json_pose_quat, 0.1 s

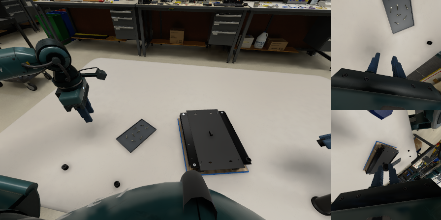R 351 -342 972, -1 70 -72, -81 42 41, 16. L 382 331 910, 0 0 -100, -91 -43 0, 34. Base. Head 10 45. Camera 109 14 1255, 70 12 -71, 17 -98 0
{"right": {"position": [0.351, -0.342, 0.972], "rotation": [0.169, -0.422, 0.824, 0.337], "gripper": 0.016}, "left": {"position": [0.382, 0.331, 0.910], "rotation": [0.000, -0.844, 0.536, -0.003], "gripper": 0.034}, "base": [0.000, 0.000, 0.000], "head": [0.174, 0.785]}

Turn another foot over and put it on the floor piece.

{"right": {"position": [0.356, -0.295, 0.987], "rotation": [0.145, -0.311, 0.848, 0.403], "gripper": 0.008}, "left": {"position": [0.382, 0.320, 0.909], "rotation": [-0.012, -0.846, 0.532, -0.008]}}
